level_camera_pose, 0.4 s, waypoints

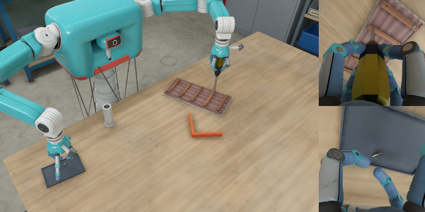R -373 874 641, 0 100 0, -100 0 -4, 12, tips 0 -13 111, 96 0 109, 0 13 111, -96 0 108. L 275 733 1061, 1 100 0, 72 -1 -70, 26, tips 0 21 120, 21 0 121, 0 -19 120, -19 0 120. Base. Camera 903, 0 68 73, 100 0 0
R407719410500600500400500496012t500500500i500500500m500500500r500500500 L569683515501600500572499430026t500500500i500500500m500500500r500500500 B500500500

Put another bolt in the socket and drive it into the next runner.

Rt500501500 L569684515501600500572499430012t500475484i463505471m499533475r536505471
